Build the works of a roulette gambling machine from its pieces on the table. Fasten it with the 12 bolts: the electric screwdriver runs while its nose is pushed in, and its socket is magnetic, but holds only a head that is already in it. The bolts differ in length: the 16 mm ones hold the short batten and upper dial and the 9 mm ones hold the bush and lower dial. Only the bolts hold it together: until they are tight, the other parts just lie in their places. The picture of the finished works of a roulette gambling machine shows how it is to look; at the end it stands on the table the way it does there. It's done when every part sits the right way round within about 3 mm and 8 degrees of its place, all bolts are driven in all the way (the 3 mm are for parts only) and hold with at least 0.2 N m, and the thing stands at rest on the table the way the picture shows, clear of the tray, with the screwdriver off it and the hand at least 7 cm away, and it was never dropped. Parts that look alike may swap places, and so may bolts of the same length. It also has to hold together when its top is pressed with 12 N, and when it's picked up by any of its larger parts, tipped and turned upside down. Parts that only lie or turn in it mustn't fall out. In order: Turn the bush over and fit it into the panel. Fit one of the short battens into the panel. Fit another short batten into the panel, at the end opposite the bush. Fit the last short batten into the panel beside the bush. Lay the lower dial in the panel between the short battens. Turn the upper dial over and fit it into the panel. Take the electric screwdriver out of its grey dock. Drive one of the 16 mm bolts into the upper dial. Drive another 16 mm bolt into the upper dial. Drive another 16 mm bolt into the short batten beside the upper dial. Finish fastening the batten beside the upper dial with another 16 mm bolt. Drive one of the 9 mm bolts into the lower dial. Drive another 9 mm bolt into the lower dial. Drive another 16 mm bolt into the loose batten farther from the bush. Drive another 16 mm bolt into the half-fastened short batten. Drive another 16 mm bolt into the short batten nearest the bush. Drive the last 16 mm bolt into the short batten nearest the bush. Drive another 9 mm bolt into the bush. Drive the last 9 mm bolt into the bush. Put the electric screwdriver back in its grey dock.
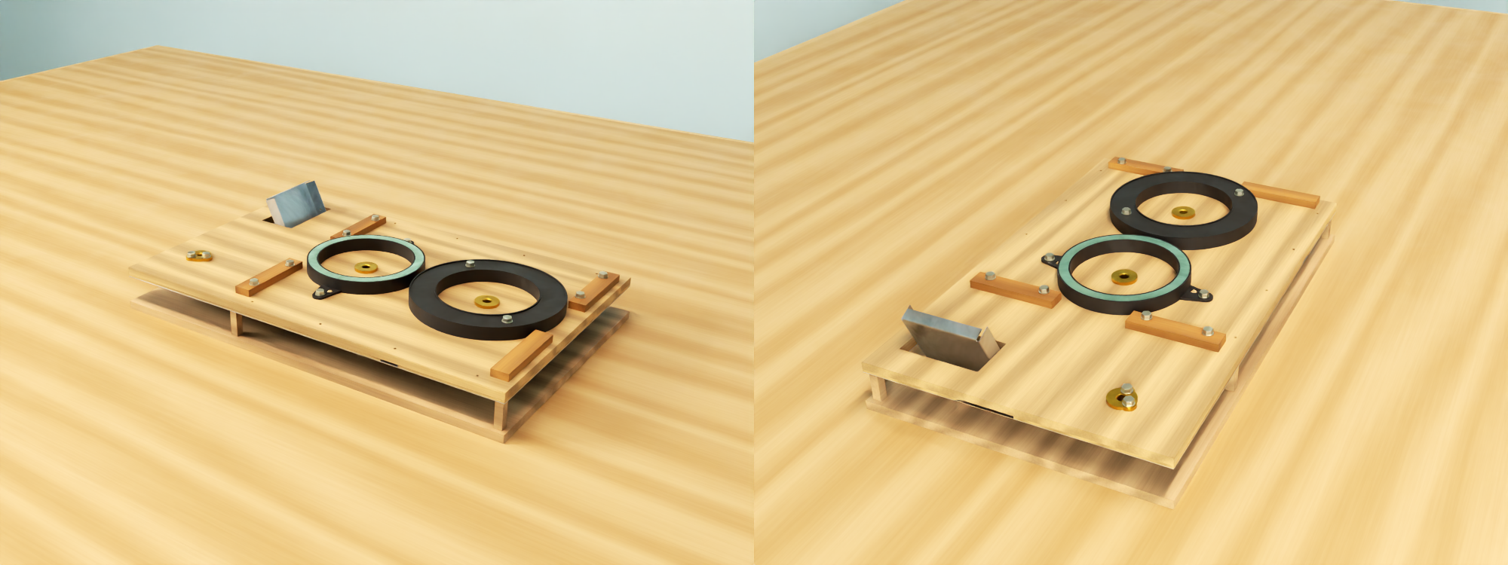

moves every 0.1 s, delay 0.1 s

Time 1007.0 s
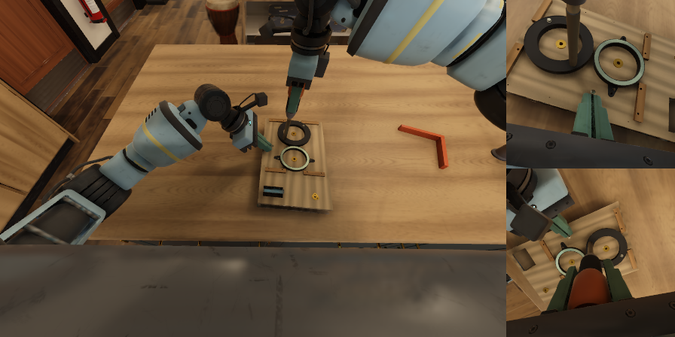C559 R526577341499600501527500596037e589533297 L514611333565576500500500400002e420587286

hold
R500504500
R500500500
R500496500
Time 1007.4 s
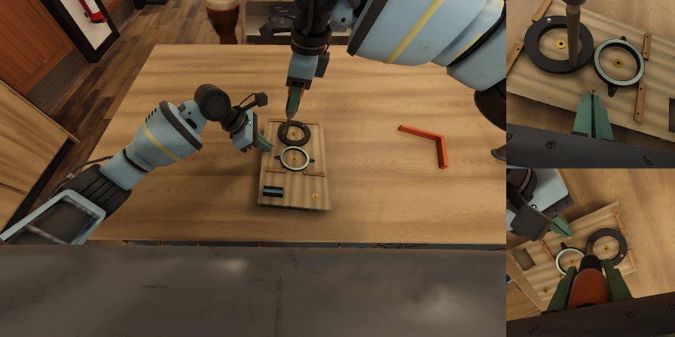C559 R526577341499600501527500596037e589533297 L514611333565576500500500400002e420587286

R500493500
R500491499
R500492499
R500497500
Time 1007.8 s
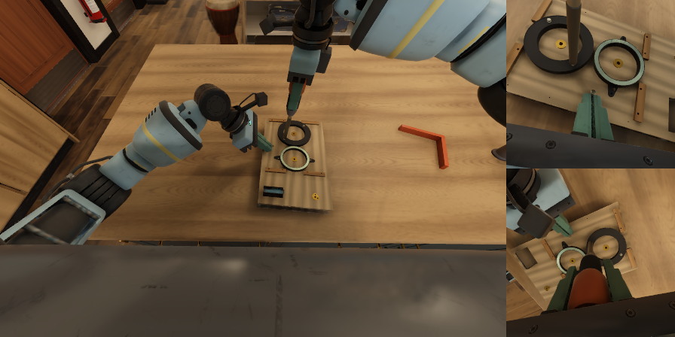C559 R526574341498600500527500596037e589532296 L514610332565576500499500400002e420587286

hold
hold
hold
hold
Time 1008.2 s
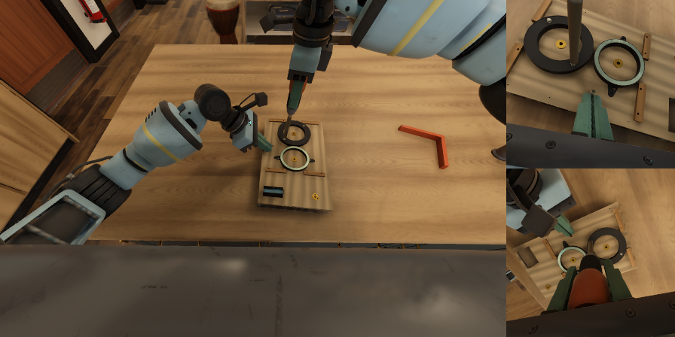C559 R526574341498600500527500596037e589532296 L514610333565576500499500400002e420587286

hold
hold
hold
hold
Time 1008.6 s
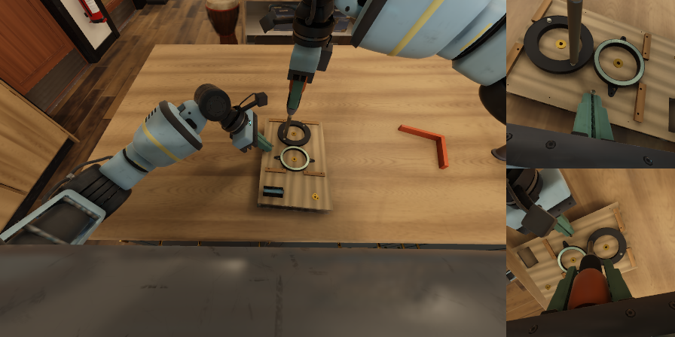C559 R526574341498600500527500596037e589532296 L514610333565576500499500400002e420587286

hold
hold
hold
hold
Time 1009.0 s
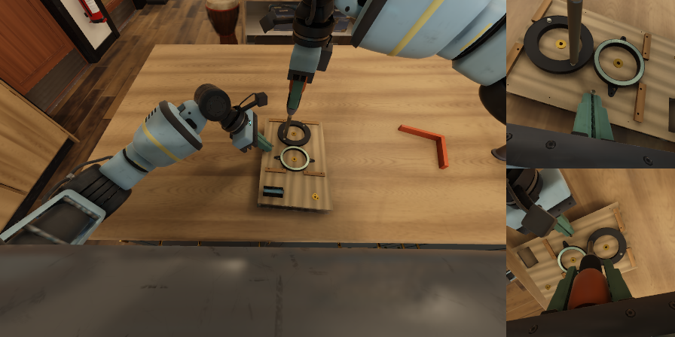C559 R526574341498600500527500596037e589532296 L514610333565576500499500400002e420587286

hold
hold
hold
hold
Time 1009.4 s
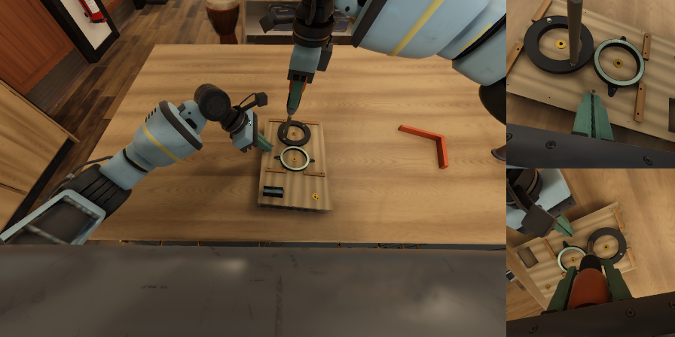C559 R526574341498600500527500596037e589532296 L514610333565576500499500400002e420587286

hold
hold
hold
hold
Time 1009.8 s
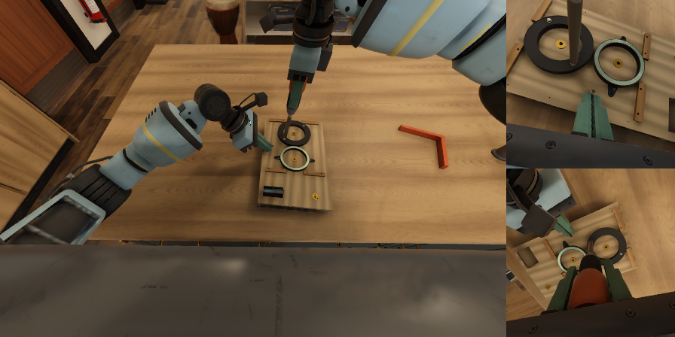C559 R526574341498600500527500596037e589532296 L514610333565576500499500400002e420587286

hold
hold
hold
hold
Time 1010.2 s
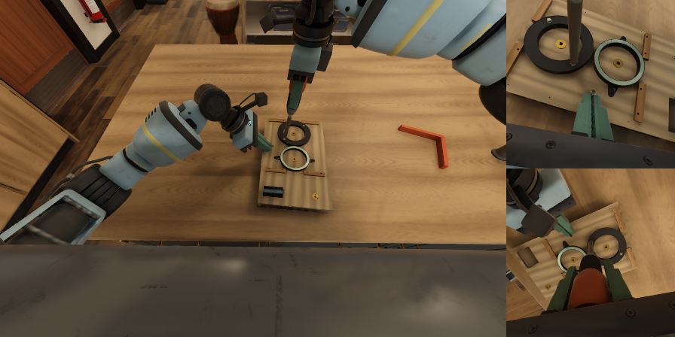C559 R526574341498600500527500596037e589532296 L514610333565576500499500400002e420587286

hold
hold
hold
hold
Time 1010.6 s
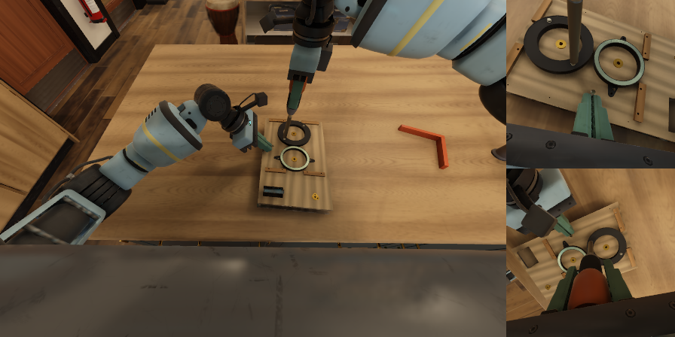C559 R526574341498600500527500596037e589532296 L514610333565576500499500400002e420587286

hold
hold
hold
hold
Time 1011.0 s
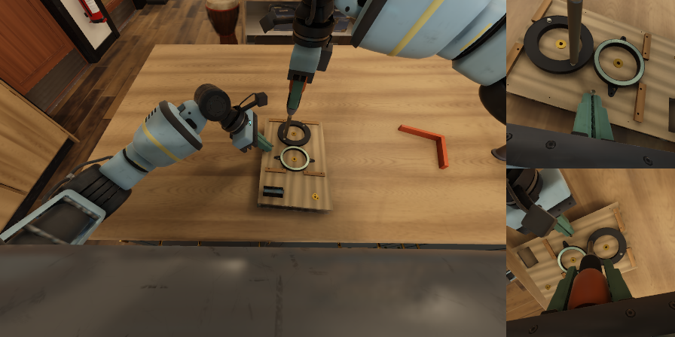C559 R526574341498600500527500596037e589532296 L514610333565576500499500400002e420587286

hold
hold
hold
hold
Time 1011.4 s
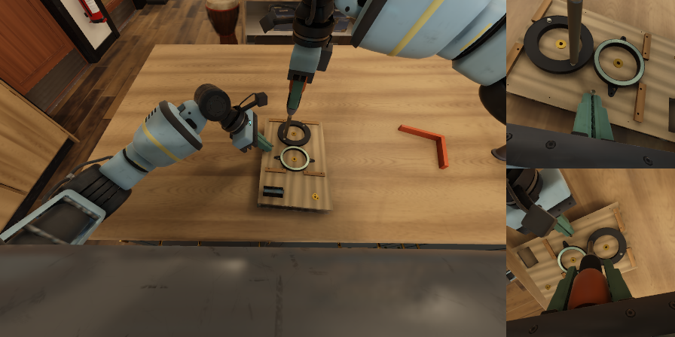C559 R526574341498600500527500596037e589532296 L514610333565576500499500400002e420587286

R500498500 L500501500
R499494500 L500497500
R497488500 L500493500
R492482498 L500491500
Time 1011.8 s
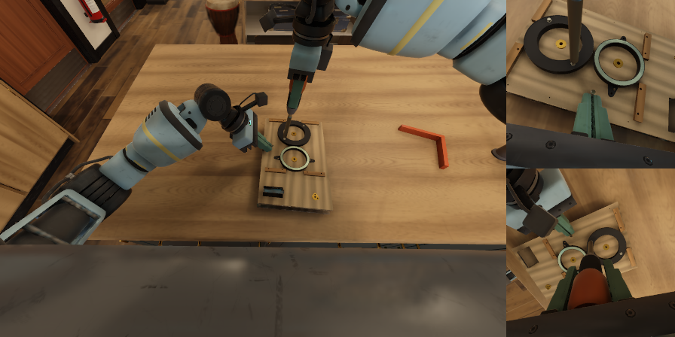C559 R526572341498600500527500596037e588531296 L514609333564577499500500400002e420586286

R486476495 L499489500499502497500
R479471494 L496486500498504493500
R474468494e477478501 L493485501497507487500
R471468492e475470498 L490484503495510480500
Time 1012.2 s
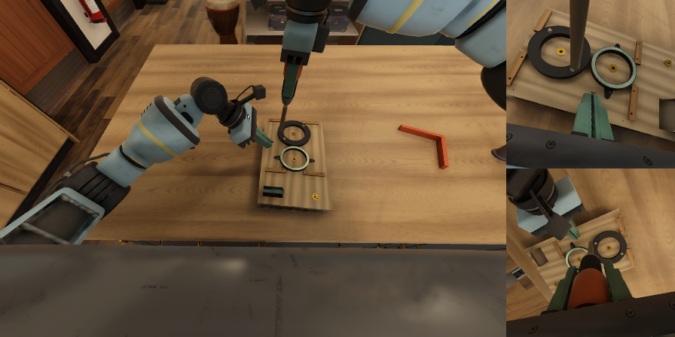C559 R517560339498600500527500596037e580523297 L512603333572569493493497400002e419587286

R472470491 L488484503494513475500
R473475493 L487484503494514471500
R477483495 L487485503494513470500
R484492497 L488487503494512473500
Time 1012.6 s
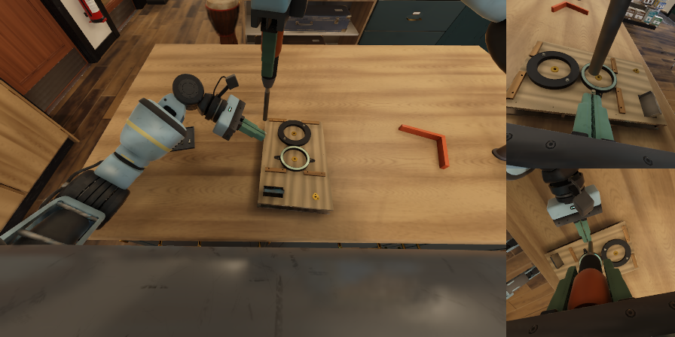C559 R507550336498600500527500596037e570515296 L507597334589538475474495403002e421591283

R491498498 L491489502496509478500
R497502499 L494492501498506485500
R500503500 L496495500499503492500
R500502500 L498498500499501497500
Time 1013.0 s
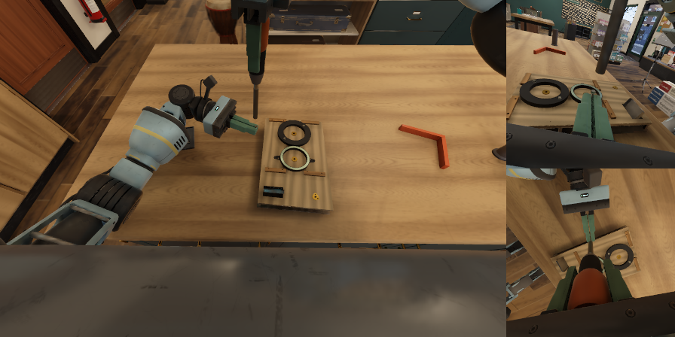C559 R503549335498600500527500596037e568515296 L504593335592510463462500407002e426592283

hold
L500500500500500500500
hold
hold
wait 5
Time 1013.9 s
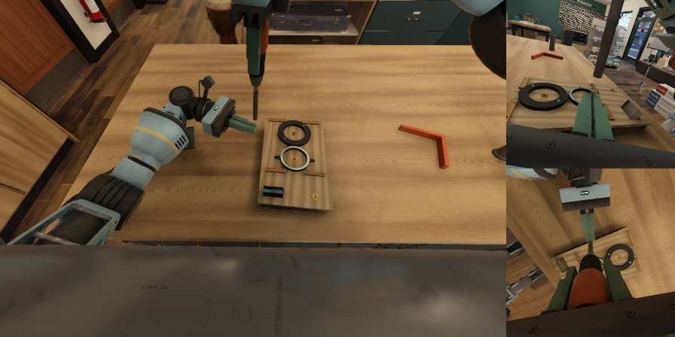C559 R503550335498600500527500596037e568515297 L503592335592508462462500408002e426592283

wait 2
L500499500
L500496500
L500493500
L500492500
L500492500
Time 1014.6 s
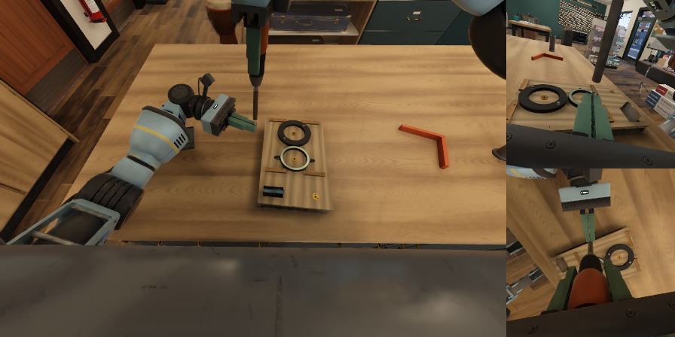C559 R503550335498600500527500596037e568515297 L503590335592508462462500407002e426592283

L500493500
L500495500
L500497500
hold
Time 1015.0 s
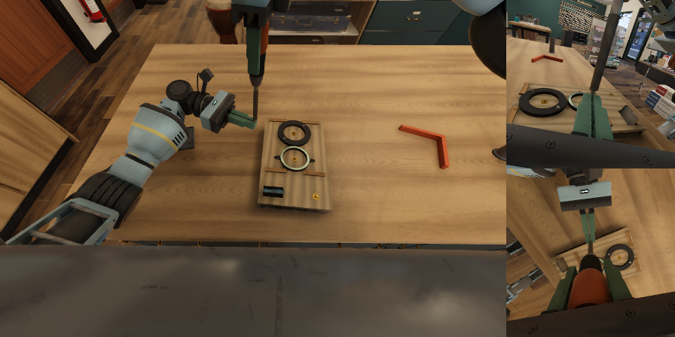C559 R503550335498600500527500596037e568515297 L503588335592508462462500407002e426591284

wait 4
L501499500
L501498500
L501496500
L501494500
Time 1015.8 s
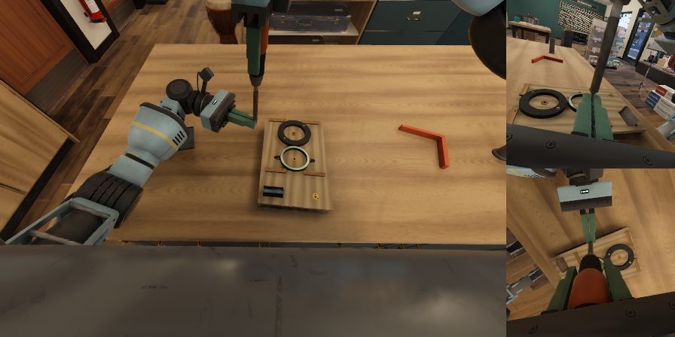C559 R503550335498600500527500596037e568515296 L503587335592508462462500407002e426591284

L501491500
L500490499
L500492499
hold
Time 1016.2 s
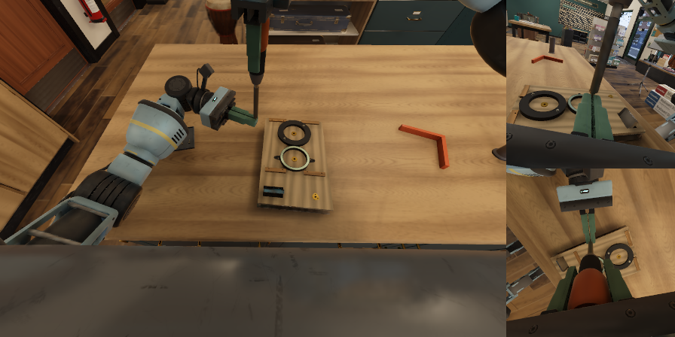C559 R503548335499600500527500596037e568514296 L503585335592510462462500407002e425590284

L501499500
L500504500
L499505500
L500503500
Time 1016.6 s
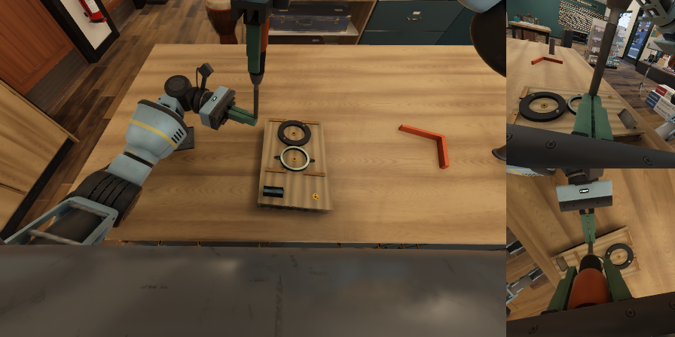C559 R503549335499600500527500596037e568515296 L503585335592508462462500408001e426591284

hold
hold
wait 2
L500501500500500500515
L500501500500500500510
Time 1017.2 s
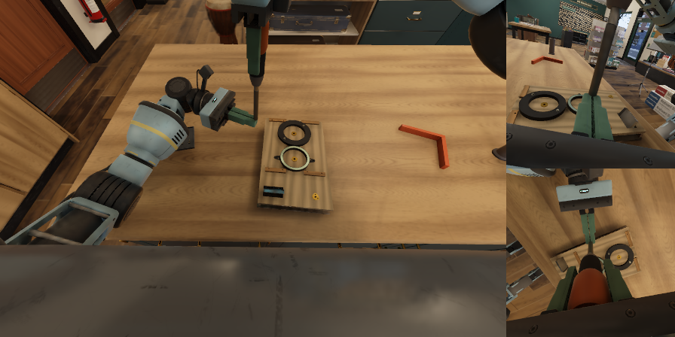C559 R503550335499600500527500596037e568515297 L503586335592508462462500408002e426591284

hold
hold
hold
R501497500 L497500500
R501495501 L494499502
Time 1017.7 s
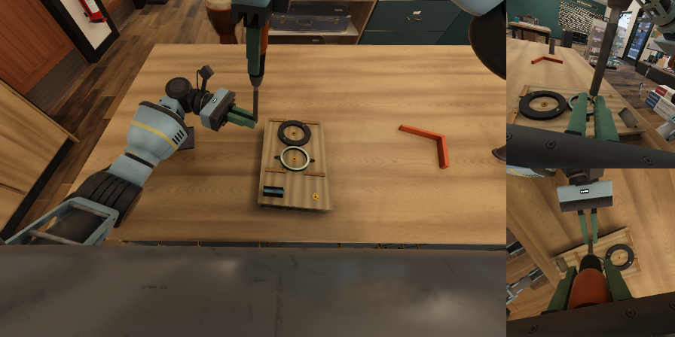C559 R503550335498600500527500596037e568515297 L503586335592508462462500408011e426591284

R500493501 L491499504500500501500
R499492500 L490499504501500501500
R502493502 L484502503505501504500
R506494506 L475506504511502508500e482487503
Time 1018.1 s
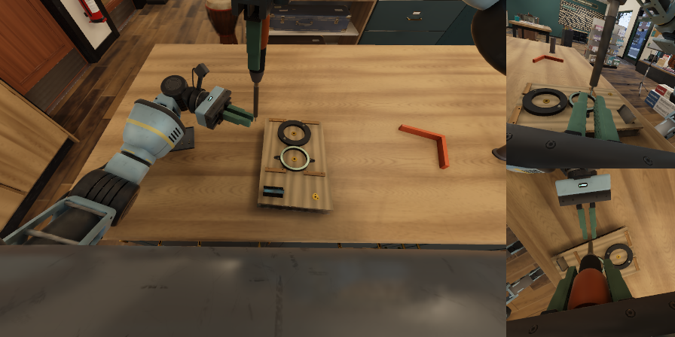C559 R503547335498600500527500596037e567514296 L499586336592510462462501408011e423589285

R511498511 L465510505517503513500
R515504516 L457514505523505518500
R518511519 L452517505526507521500
R520516521 L449519504528509523500
